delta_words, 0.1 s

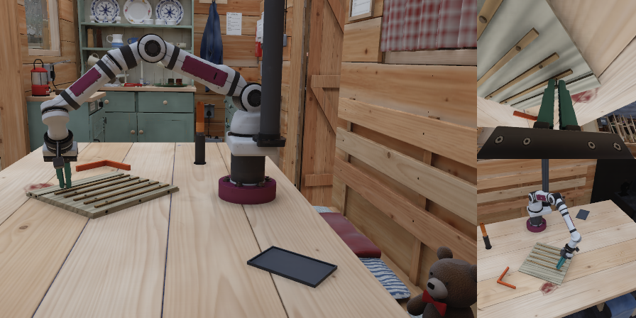R -475 344 1173, -14 87 48, -97 -3 -23, 6. Camera 1149, 1 22 98, 100 -2 0

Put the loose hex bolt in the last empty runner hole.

R down 1 close 6
